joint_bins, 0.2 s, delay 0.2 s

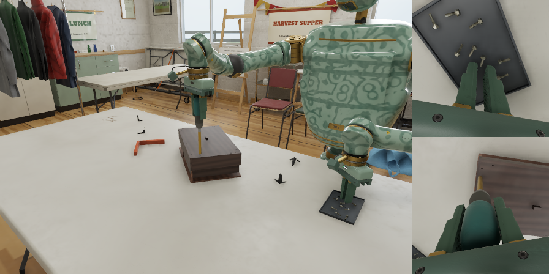R joints 84 29 -49 57 115 -141 -91, 622 -308 253, 0 0 -100, -27 -96 0, 34. L joints 47 28 -59 99 89 -121 60, 443 137 28, 0 0 -100, -61 -79 0, 10. Torso joints 312. Base. Camera 1270 286 515, -70 -61 -36, -65 76 -1

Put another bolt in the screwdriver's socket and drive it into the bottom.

126 127 129 126 124 131 125 56 127 127 128 125 125 131 125 23 128 128 128 128
